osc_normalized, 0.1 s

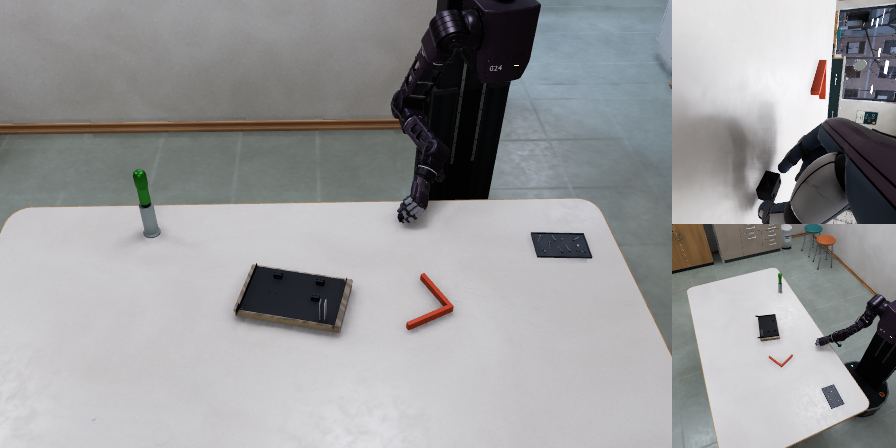R 326 -352 18, -3 -71 -71, 100 -3 0, 18, tips 12 18 104, 13 61 105, 6 37 62, -9 34 55, -18 33 50. Base. Camera 1756 -918 1328, -73 19 -66, 24 97 1

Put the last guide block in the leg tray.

[-0.001, -0.001, -0.003, 0.000, 0.000, 0.000, 0.55, 0.000, 0.000, 0.000, 0.000, 0.000, 0.000, 0.000, 0.000, 0.000, 0.000, 0.000, 0.000, 0.000, 0.000, 0.000, 0.000, 0.000, 0.000]
